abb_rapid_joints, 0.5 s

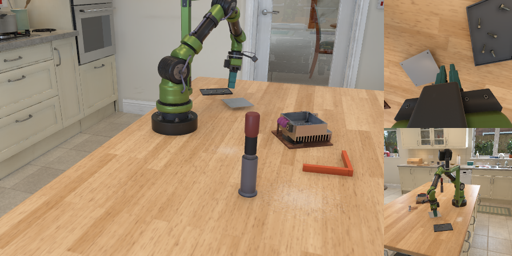R joints -53 43 32 87 -44 79 -133, 113 427 63, -6 -18 -98, -36 92 -15, 11. Camera 464 -1164 485, -30 88 -36, 95 32 0
MoveAbsJ [-53.4,43.2,31.8,87.3,-44.1,79.2,-133.0], vmax, fine, tool0;
g_MoveTo 11.0;

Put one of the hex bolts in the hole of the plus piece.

MoveAbsJ [-54.8,48.9,44.3,83.4,-56.0,82.1,-150.5], vmax, fine, tool0;
